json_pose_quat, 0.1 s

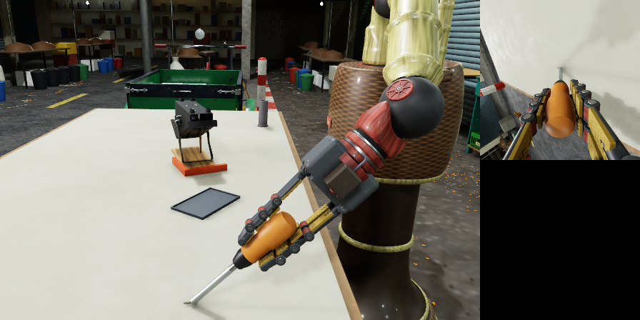R 439 791 109, 70 11 -70, -71 9 -70, 34. Base. Camera 455 1289 400, 3 -95 -31, -100 -3 1
{"arm": {"position": [0.439, 0.791, 0.109], "rotation": [0.319, -0.638, 0.666, -0.220], "gripper": 0.034}, "base": [0.000, 0.000, 0.000]}

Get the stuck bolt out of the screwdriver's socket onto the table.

{"arm": {"position": [0.439, 0.792, 0.111], "rotation": [0.319, -0.637, 0.666, -0.220], "gripper": 0.018}, "base": [0.000, 0.000, -0.001]}
